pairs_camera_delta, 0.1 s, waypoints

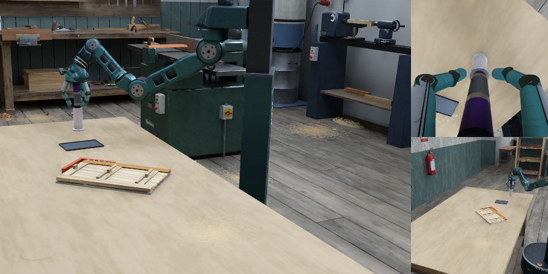R -539 -147 2329, -3 97 26, 89 -9 45, 50, tips 0 -34 152, 29 16 152, -29 17 152. Base. Camera 593, 3 -97 -26

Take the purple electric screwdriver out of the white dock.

position x=-1 y=+0 z=+0 rotation rx=+0.2 ry=+0.1 rz=-0.2 grip=-15 thumb thumb_x=+0 thumb_y=+7 thumb_z=-2 index index_x=-10 index_y=-6 index_z=-3 middle middle_x=+10 middle_y=-6 middle_z=-3
